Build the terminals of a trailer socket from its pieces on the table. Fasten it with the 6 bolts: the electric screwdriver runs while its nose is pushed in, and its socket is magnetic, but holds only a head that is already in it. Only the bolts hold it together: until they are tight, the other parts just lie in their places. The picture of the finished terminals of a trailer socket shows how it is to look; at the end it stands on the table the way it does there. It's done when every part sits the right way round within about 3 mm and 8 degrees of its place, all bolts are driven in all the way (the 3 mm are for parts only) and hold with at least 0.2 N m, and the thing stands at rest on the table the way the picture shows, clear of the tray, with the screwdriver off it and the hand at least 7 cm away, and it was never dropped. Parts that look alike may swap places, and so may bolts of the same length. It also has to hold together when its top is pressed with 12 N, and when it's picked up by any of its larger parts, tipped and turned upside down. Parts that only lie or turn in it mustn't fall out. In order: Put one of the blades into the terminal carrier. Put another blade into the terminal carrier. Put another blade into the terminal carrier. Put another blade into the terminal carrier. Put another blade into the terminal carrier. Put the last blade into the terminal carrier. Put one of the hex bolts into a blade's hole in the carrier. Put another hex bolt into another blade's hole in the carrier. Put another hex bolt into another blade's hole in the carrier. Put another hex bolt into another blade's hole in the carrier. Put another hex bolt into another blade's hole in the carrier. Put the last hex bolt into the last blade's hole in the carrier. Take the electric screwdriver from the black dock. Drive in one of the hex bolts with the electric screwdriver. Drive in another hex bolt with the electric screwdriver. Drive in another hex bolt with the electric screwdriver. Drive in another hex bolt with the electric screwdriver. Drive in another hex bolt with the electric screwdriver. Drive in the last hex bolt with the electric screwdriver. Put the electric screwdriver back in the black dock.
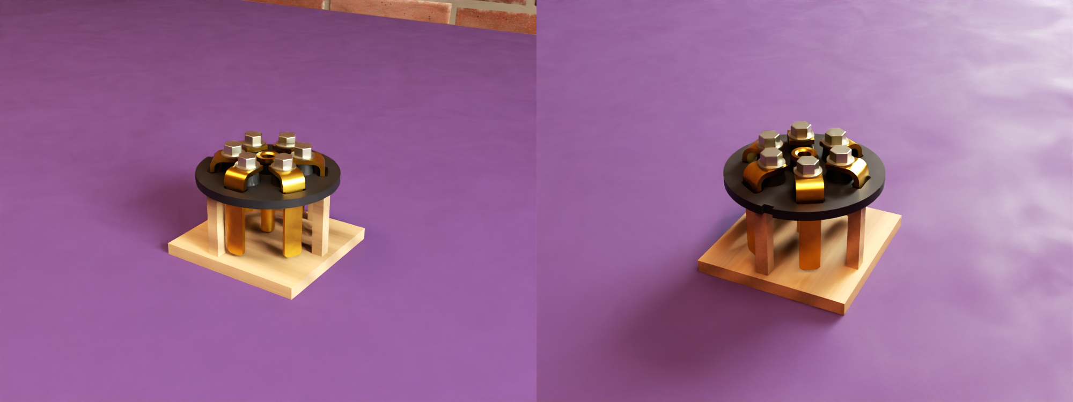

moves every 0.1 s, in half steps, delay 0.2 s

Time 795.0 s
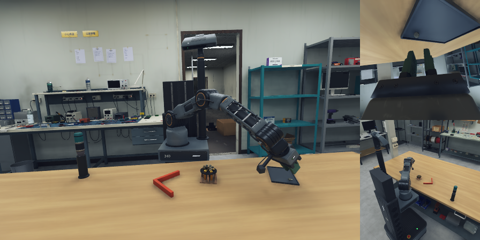C508 R610584414561577521468499595020e534512468

hold
R500502500
hold
hold
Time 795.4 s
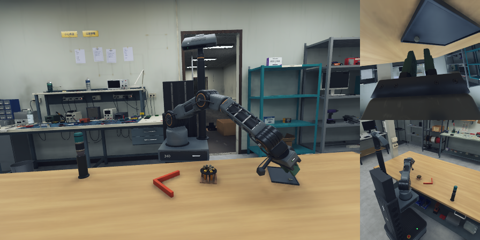C508 R610585415561576521468499595020e534513468

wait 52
R498500501500500500497
R497506499
R497512499499502498506
R499518498
R500518500
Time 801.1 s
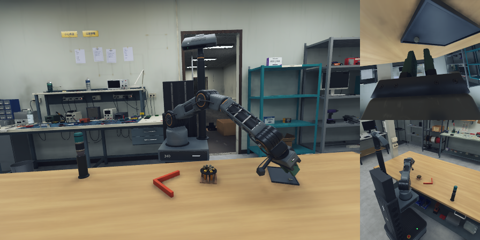C508 R609586415561576521468499595017e534513467

R500516500
R500512500
R500508500
R500506500500500500497
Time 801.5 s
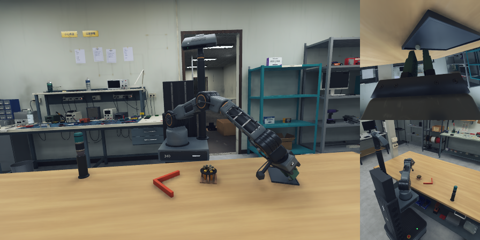C508 R609590415562576520469500595016e535515467

R500504500500500500497
hold
R498500501500500500497
R498498501500500500497
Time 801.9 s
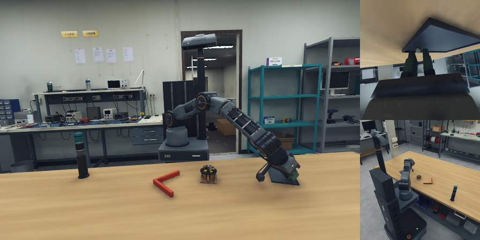C508 R609591415562576520469500595015e535515467

hold
R500500500500500500497
R500500500
hold
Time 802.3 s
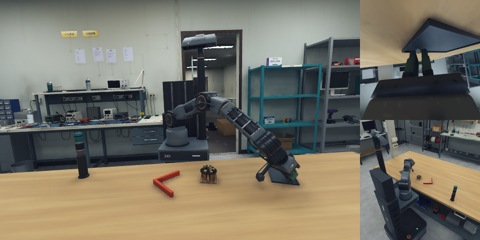C508 R609591415562576520469500595011e535515467

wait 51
R500498500
R500488500
R497476499
R482470495504506503500
R467470491510514506500
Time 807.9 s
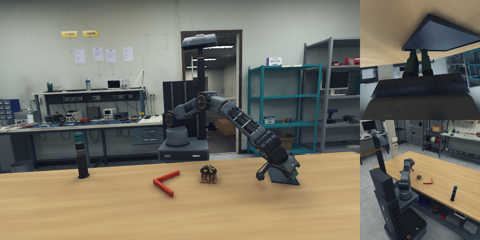C508 R609589415562576520469500595011e535515467

R455478486516522510500
R448484485519526511500
R448490485519528511500
R451492486519528513500
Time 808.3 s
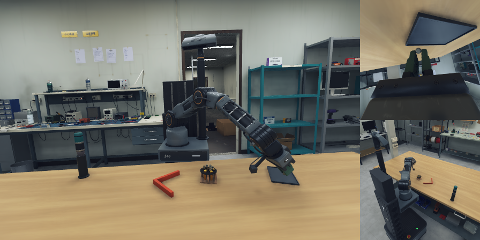C508 R602584412560578519481490598011e531509467

R454496487519528513500
R455496489519528513500
R457496489519528513500
R459496489519528513500
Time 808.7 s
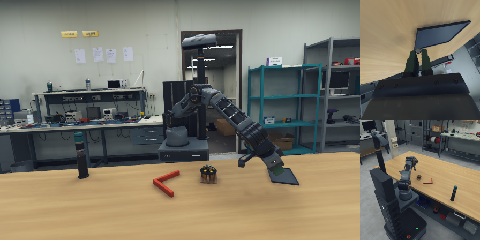C508 R591583409556580518503475597011e526505467

R462498490519528511500
R463498491519528511500
R463496491519528513500
R463496493519528513500
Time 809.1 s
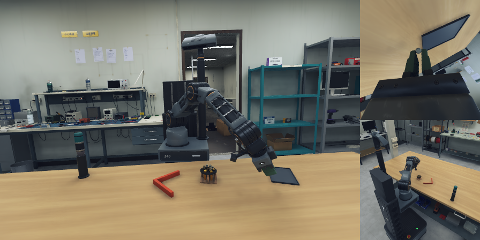C508 R583582407553583518526463589011e523503466

R463496493519528513500
R464498495519526513500
R463498498519526511500
R464496499519528511500
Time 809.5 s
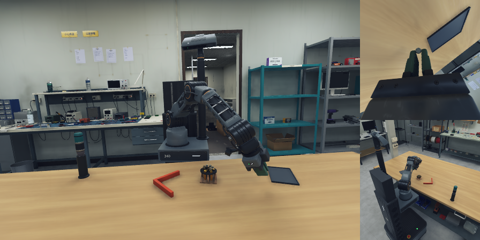C508 R575581405549585520548455575011e520502465

R464496499519528513500
R465498501519528513500
R465498501519528513500
R466496503519528513500
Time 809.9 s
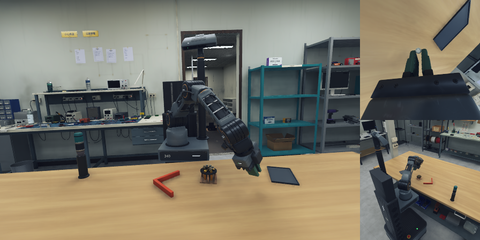C508 R567581405545586523566450556011e517501465

R464496504519528511500
R464498504519528511500
R465498506519528513500
R466498508519526513500
